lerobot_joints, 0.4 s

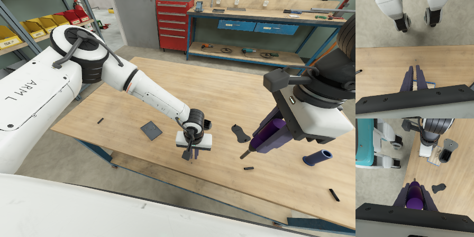R joints 106 52 -88 127 -73 96 -14, 340 -189 282, 0 0 -100, 100 0 0, 37. L joints 97 5 -125 100 -88 49 -87, 365 -24 40, -1 -11 -99, 1 99 -11, 10. Torso joints 380. Base. Head 10 51. Camera 145 13 582, 61 11 -78, 17 -98 0
{"right_j1.pos": 106.4, "right_j2.pos": 51.9, "right_j3.pos": -87.6, "right_j4.pos": 126.6, "right_j5.pos": -72.7, "right_j6.pos": 96.3, "right_j7.pos": -14.2, "right_grip.pos": 29, "left_j1.pos": 97.0, "left_j2.pos": 4.5, "left_j3.pos": -125.4, "left_j4.pos": 100.2, "left_j5.pos": -88.4, "left_j6.pos": 48.5, "left_j7.pos": -87.4, "left_grip.pos": 8, "t1.pos": 379.5, "forward.pos": 0.0, "left.pos": 0.0, "turn_left.pos": 0.0, "pan.pos": 10.0, "tilt.pos": 51.4}

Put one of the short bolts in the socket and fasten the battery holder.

{"right_j1.pos": 106.4, "right_j2.pos": 52.0, "right_j3.pos": -87.4, "right_j4.pos": 126.5, "right_j5.pos": -72.6, "right_j6.pos": 96.3, "right_j7.pos": -14.3, "right_grip.pos": 0, "left_j1.pos": 96.7, "left_j2.pos": -0.5, "left_j3.pos": -125.3, "left_j4.pos": 95.6, "left_j5.pos": -85.6, "left_j6.pos": 54.2, "left_j7.pos": -94.4, "left_grip.pos": 8, "t1.pos": 379.6, "forward.pos": 0.0, "left.pos": 0.0, "turn_left.pos": 0.0, "pan.pos": 9.9, "tilt.pos": 51.4}
